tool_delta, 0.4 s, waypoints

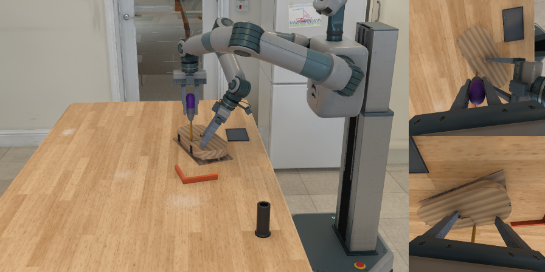R -4 731 1858, -53 85 6, -12 0 -99, 110. L -61 617 1867, 0 100 1, 100 0 3, 34. Base. Camera 1562, 0 36 93, 100 1 0

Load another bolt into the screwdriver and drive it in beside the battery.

R500500500 L497500500500500500490 B500500500
